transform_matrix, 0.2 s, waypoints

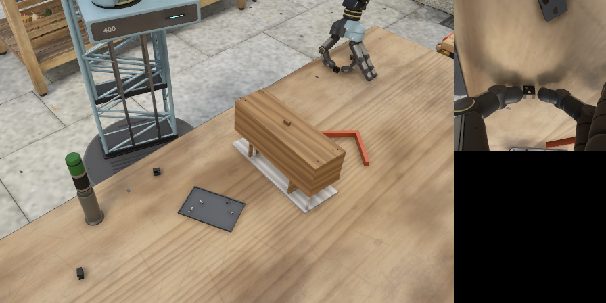R 343 680 772, 20 -24 -95, 84 54 4, 21, tips 0 -23 158, 30 122 159, 0 21 161, -30 123 158. Base. Camera 1377 -184 1638, -65 28 -71, 39 92 0
matrix: -0.501 0.842 0.199 0.343 0.810 0.537 -0.235 0.680 -0.305 0.043 -0.951 0.772; gripper: 0.021; thumb: 0.000 -0.023 0.158; index: 0.030 0.122 0.159; middle: 0.000 0.021 0.161; ring: -0.030 0.123 0.158
base: 0.000 0.000 0.000

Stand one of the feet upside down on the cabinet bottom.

matrix: -0.493 0.847 0.199 0.344 0.815 0.529 -0.237 0.680 -0.306 0.045 -0.951 0.770; thumb: 0.000 -0.024 0.158; index: 0.030 0.125 0.157; middle: 0.000 0.021 0.160; ring: -0.030 0.125 0.157
